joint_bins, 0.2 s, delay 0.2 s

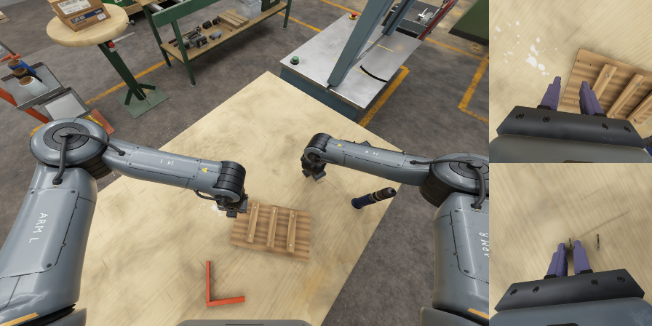R joints 85 36 -116 91 -73 -27 29, 519 -324 17, 20 -38 -90, -88 -47 0, 17. L joints 93 15 -111 117 -70 -6 5, 339 38 81, -1 -1 -100, -9 -100 1, 38. Torso joints 374. Base. Head 0 64. Camera 222 0 726, 44 0 -90, 0 -100 0

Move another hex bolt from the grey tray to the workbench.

129 129 128 129 127 129 128 47 128 128 128 128 128 128 128 102 128 128 128 128 128 128
